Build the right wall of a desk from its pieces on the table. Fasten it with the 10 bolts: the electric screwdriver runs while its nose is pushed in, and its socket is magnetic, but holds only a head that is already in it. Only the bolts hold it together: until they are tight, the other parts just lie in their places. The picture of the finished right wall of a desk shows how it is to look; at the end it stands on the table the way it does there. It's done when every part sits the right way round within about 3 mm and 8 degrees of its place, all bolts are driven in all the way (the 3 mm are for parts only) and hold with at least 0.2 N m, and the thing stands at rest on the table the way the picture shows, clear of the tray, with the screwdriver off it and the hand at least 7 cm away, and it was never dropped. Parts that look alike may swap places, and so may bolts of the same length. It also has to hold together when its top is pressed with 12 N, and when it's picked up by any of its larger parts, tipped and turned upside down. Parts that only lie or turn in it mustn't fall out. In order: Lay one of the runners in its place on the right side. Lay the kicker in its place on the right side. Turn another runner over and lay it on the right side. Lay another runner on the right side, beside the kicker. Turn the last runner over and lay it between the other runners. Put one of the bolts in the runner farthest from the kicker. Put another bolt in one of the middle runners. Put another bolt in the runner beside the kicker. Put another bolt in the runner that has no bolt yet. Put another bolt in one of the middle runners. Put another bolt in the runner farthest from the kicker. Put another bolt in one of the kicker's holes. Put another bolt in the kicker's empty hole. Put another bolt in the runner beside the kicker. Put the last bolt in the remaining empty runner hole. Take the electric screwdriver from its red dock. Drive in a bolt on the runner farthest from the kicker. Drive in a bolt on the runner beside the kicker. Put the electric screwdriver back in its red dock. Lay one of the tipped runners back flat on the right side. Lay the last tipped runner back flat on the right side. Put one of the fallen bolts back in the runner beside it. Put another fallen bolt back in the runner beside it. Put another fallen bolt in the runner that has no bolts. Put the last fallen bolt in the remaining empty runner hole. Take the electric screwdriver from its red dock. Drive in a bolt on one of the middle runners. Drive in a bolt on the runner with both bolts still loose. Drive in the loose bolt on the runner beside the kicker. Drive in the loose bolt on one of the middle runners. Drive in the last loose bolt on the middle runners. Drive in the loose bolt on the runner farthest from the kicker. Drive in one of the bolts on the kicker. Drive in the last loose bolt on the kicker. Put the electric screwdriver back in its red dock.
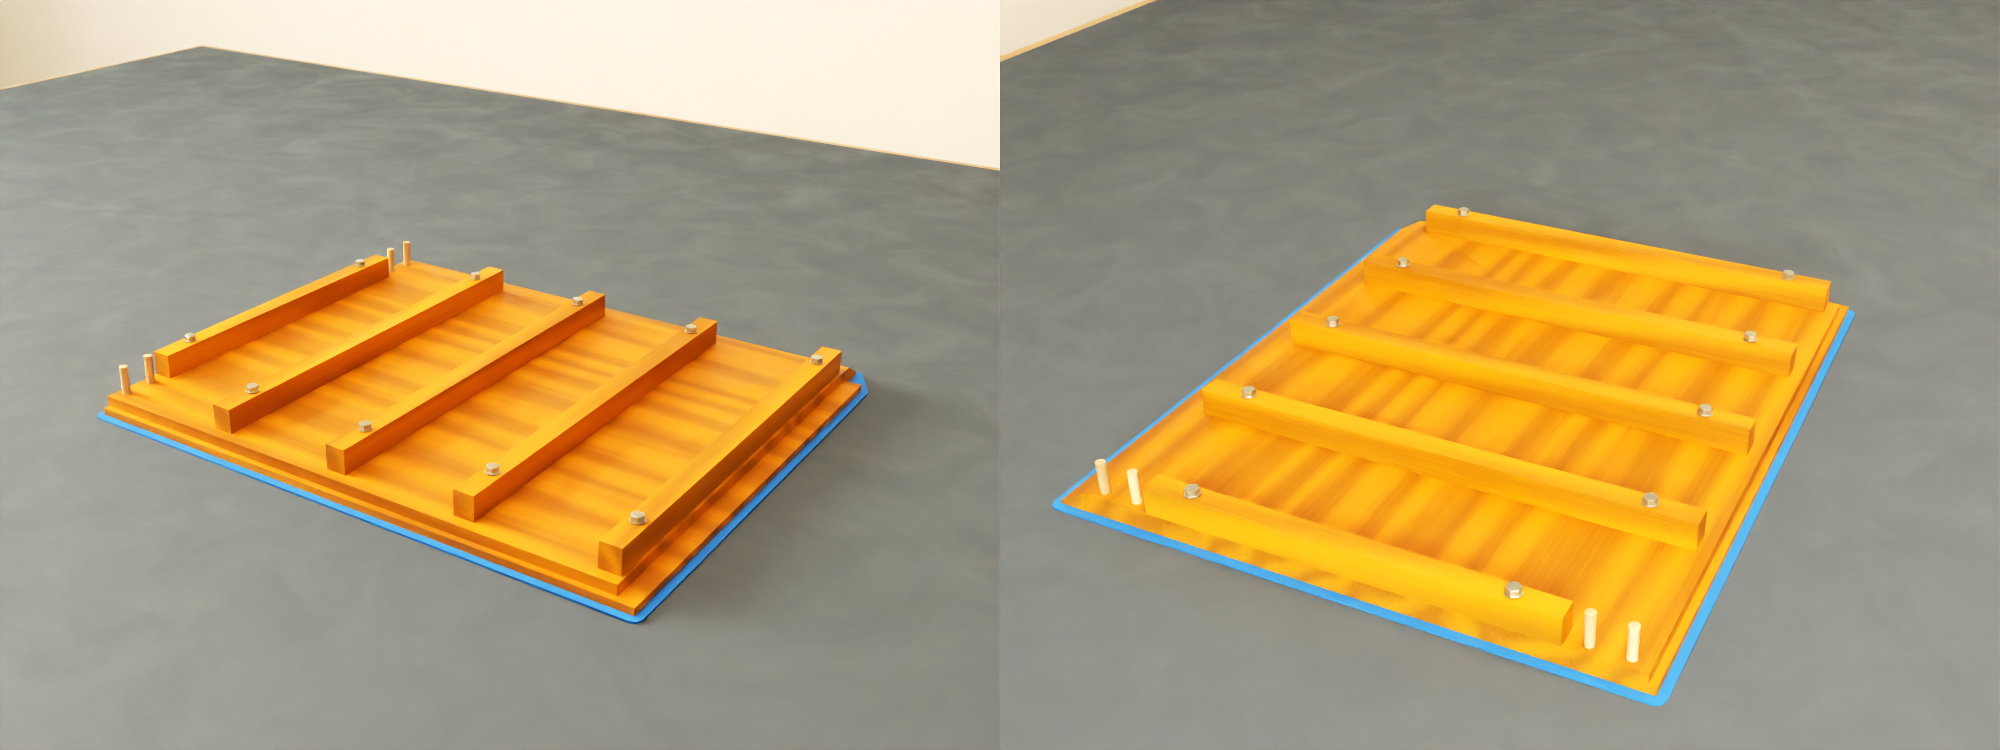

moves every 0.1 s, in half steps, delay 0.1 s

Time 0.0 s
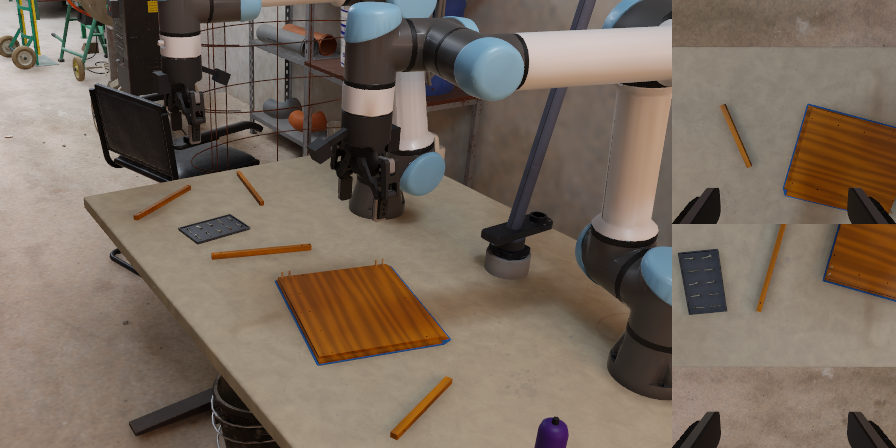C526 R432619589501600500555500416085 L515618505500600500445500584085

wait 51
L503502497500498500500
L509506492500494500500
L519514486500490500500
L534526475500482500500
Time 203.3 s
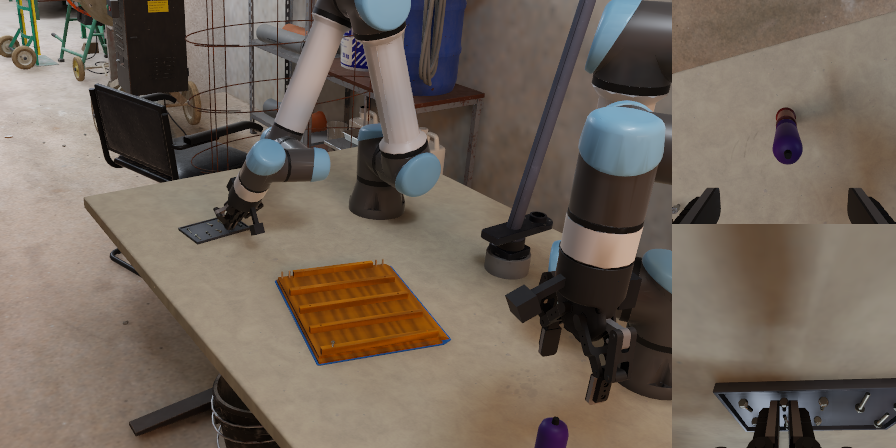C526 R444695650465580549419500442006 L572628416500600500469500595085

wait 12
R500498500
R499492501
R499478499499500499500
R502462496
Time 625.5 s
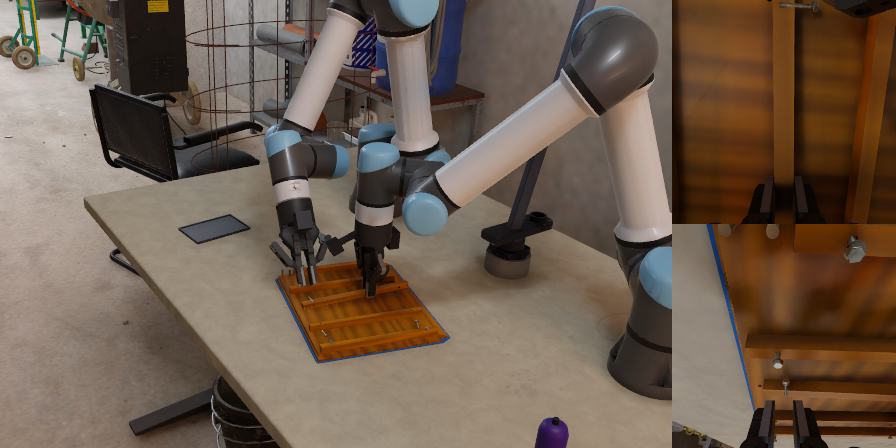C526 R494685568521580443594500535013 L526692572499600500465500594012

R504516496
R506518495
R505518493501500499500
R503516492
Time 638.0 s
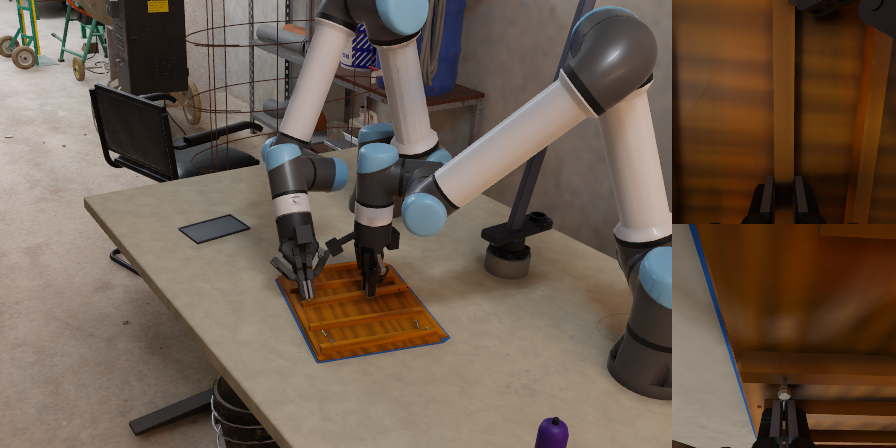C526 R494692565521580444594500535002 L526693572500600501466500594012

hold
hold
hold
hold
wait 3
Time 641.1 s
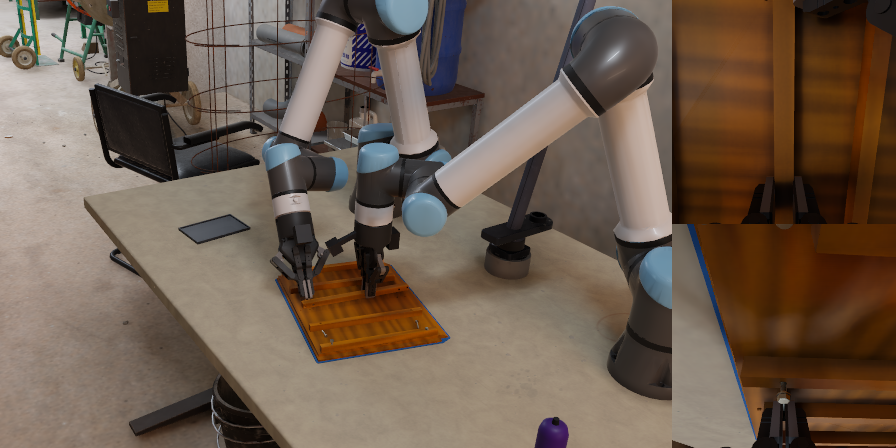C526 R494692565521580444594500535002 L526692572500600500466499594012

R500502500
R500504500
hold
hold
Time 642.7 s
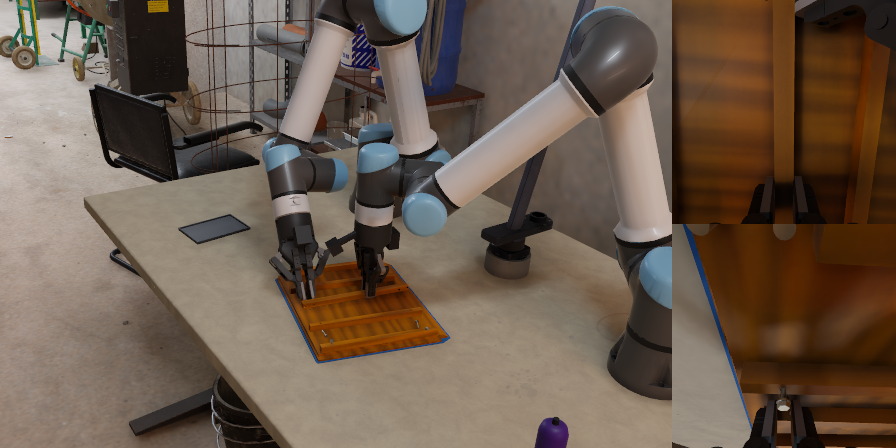C526 R494693566521580444594500535010 L525692572500600500466499594012

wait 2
R500496500
R499490501
R498484504500500500505
R497478508
R494474514501500499503
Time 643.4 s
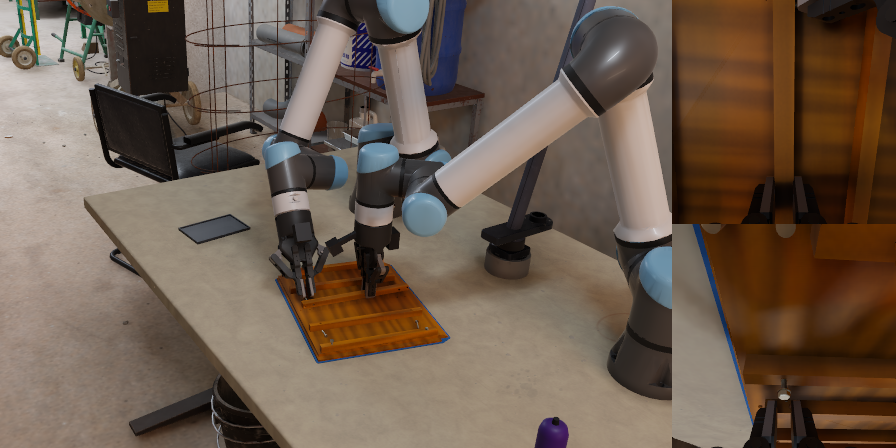C526 R493691566521580444594500535010 L526692572500600500466499594012

R492470518
R493472517
R496478514
R495486510
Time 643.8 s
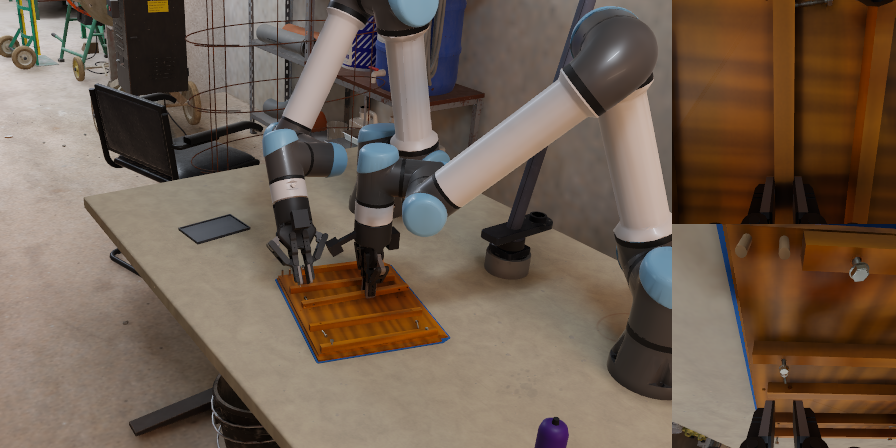C526 R492685569521580444594500535013 L525692572500600500466499594012

R497494505
hold
hold
hold
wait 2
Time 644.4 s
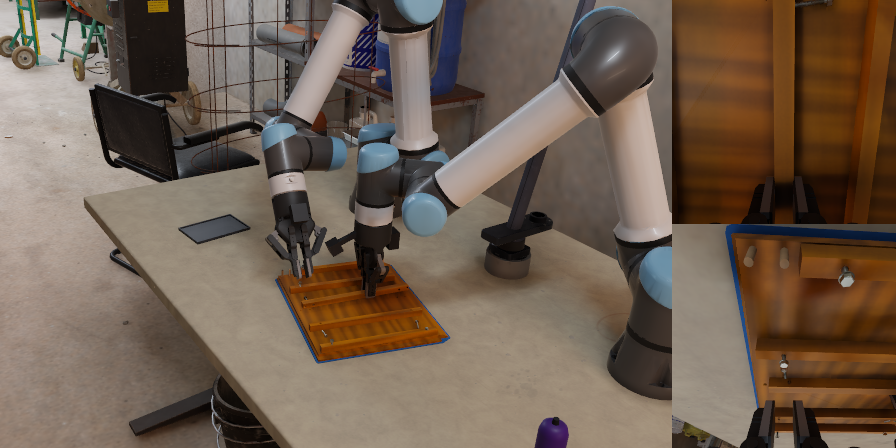C526 R491683571521580444594500535013 L525692572500600500466499594012

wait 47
L501500499
L502500496
L502500493
L503500492
L503502492
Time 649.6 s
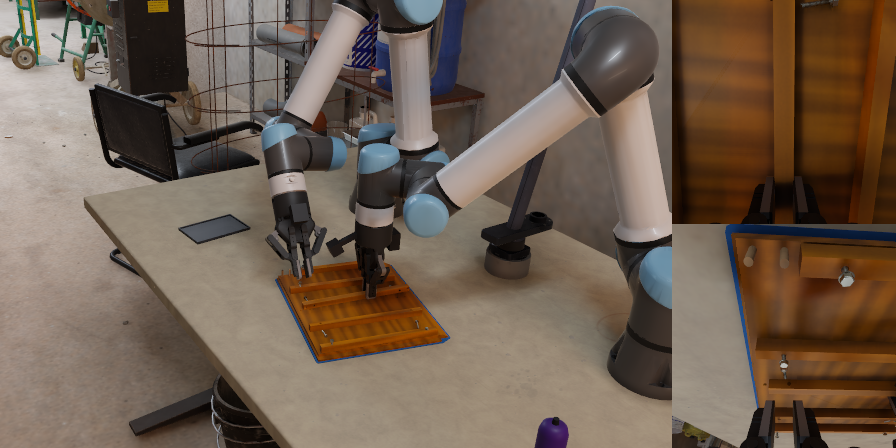C526 R491683571521580444594500535013 L526692571500600501466499594012

L500504494
L500506497
L501508499
hold
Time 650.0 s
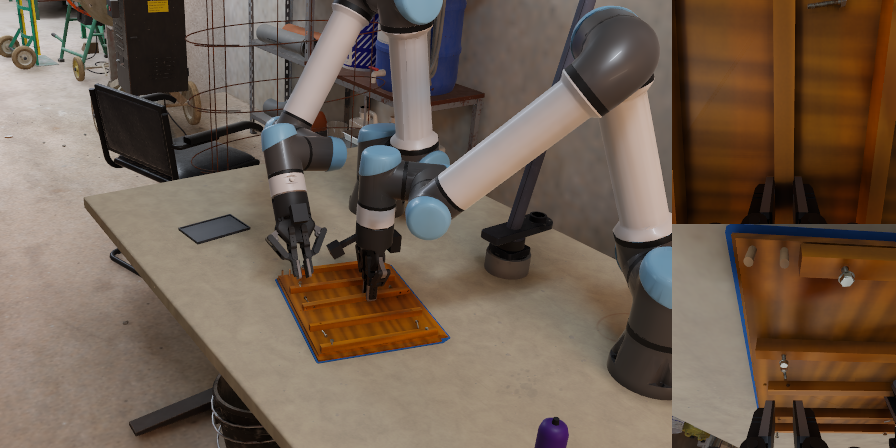C526 R491683571521580444594500535013 L526693570499600500466499594012

L500504500
hold
hold
hold
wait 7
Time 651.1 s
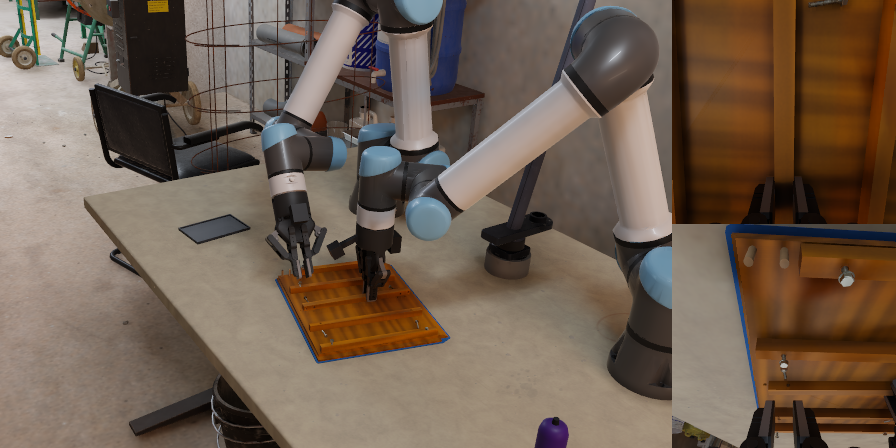C526 R491683571521580444594500535013 L526693570499600500466499594012

hold
hold
hold
hold
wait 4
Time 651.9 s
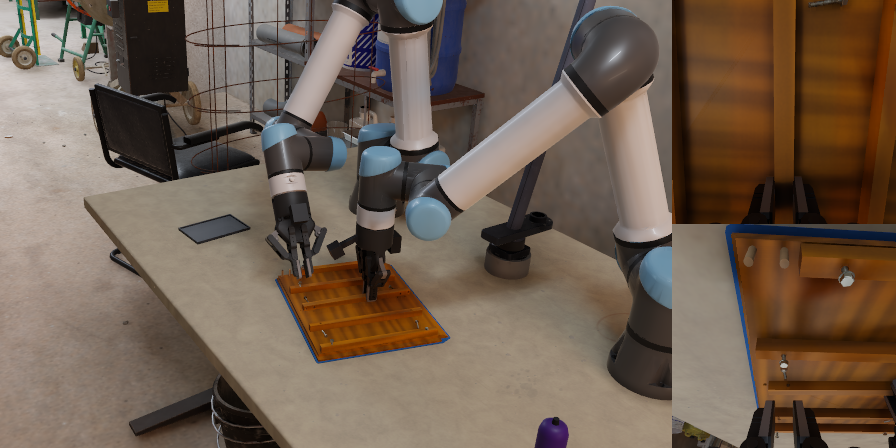C526 R491683571521580444594500535013 L526693570499600500466499594012

hold
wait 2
R500496500 L500502500
R500490500 L500494500
R500480500499500501504 L499482499501500499500
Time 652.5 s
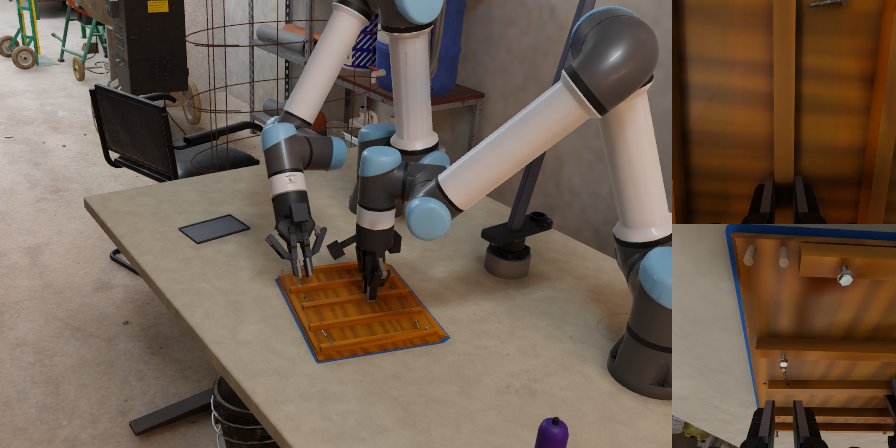C526 R492682571522580444594500535013 L526693570499600500466500594012

R504470502501498504500 L499468499503504500500
R508466503504498507503 L499464499507508502500
R512464505506496513500 L498464494514514504500
R518470508507494517500 L498468491520520504500
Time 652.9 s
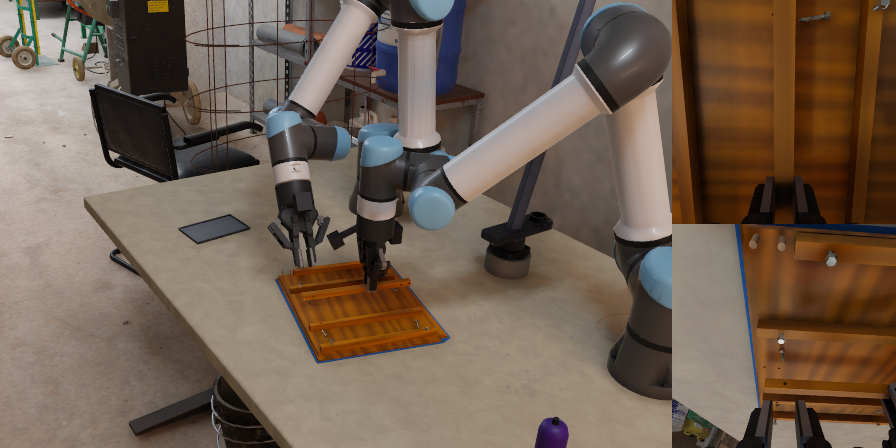C526 R493676571519582445593503536017 L526687569498600504470495595012

R519474510507492523500 L498472491524524506500
R521480511507490526504 L498478489525526504500
R523480511505488527500 L499480487525526504500
R523480511505488527500 L499480487525526502500
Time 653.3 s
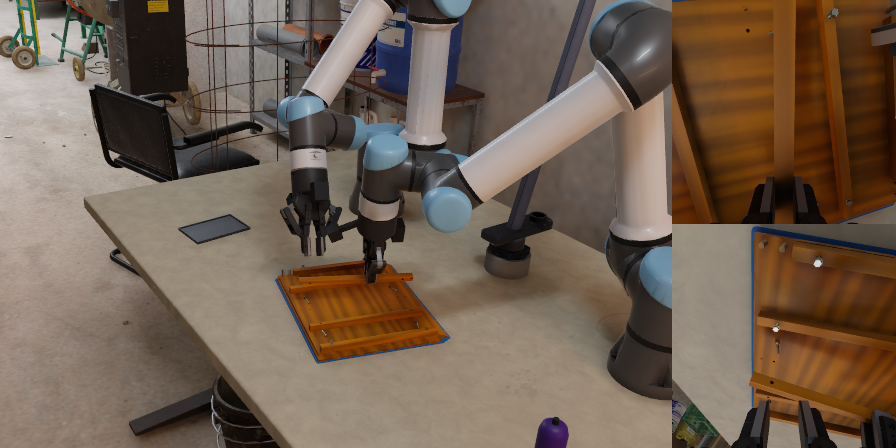C526 R497671574507587451588517543020 L525681567497598522489478597012

R522482510503490527500 L499480487525526502500
R522482510503488527505 L499480487527526500500
R523482511501486528500 L501478489527526497500
R525480510500486530500 L499476487526528496500
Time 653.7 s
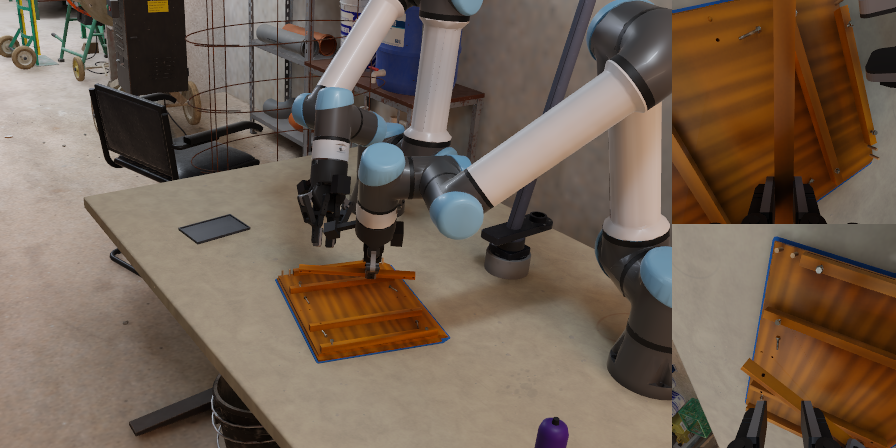C526 R502667576494588453579534552026 L525676564502591540508460591012

R525480510498486528500 L501478489524528494500
R525478510497484530504 L501480489526526493500
R524478508495484528500 L501480489525526492500
R524480508494484527503 L501480489525526492500
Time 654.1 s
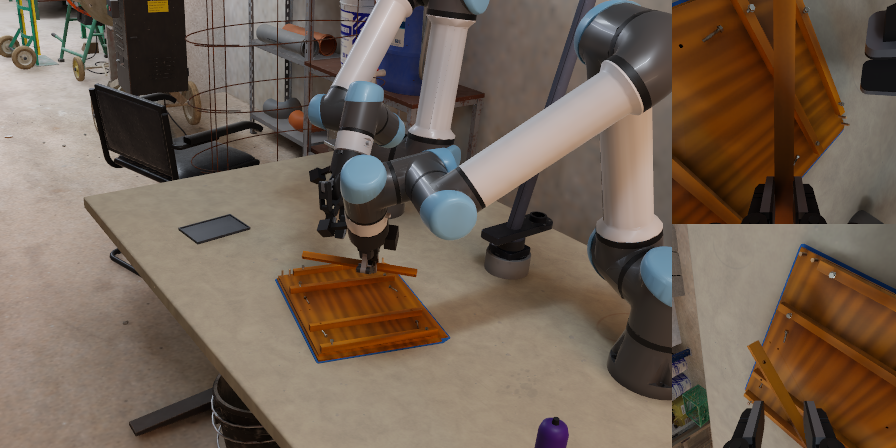C526 R507662578480584449563551559030 L526672562515582555523443579012

R522480510493482528500 L502480490522524491500
R522482510493482528500 L502484493519520491500
R519484507492482524500 L500490494512514492500
R515488505492484521500 L500494494509510495500
